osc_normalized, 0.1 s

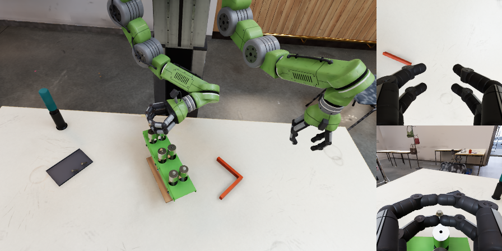R 441 -86 986, 49 -85 -20, -86 -50 -2, 0, tips 18 -7 128, 18 5 127, -18 8 129, -18 -7 129. L 498 442 1018, 0 0 -100, 35 94 0, 42, tips 18 29 147, 18 -29 147, -18 -29 146, -18 29 147. Base. Camera 970 25 1591, -66 4 -75, -2 100 7

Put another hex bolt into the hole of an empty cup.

[-0.002, 0.002, -0.029, -0.007, -0.002, 0.001, 1.00, 0.000, 0.000, 0.000, 0.000, 0.000, 0.000, 0.000, 0.000, 0.000, 0.000, 0.000, 0.000, 0.000, 0.000, 0.000, 0.000, 0.000, 0.000, 0.34, 0.000, 0.000, 0.000, 0.000, 0.000, 0.000, 0.000, 0.000, 0.000, 0.000, 0.000, 0.000, 0.000, 0.000, 0.000]
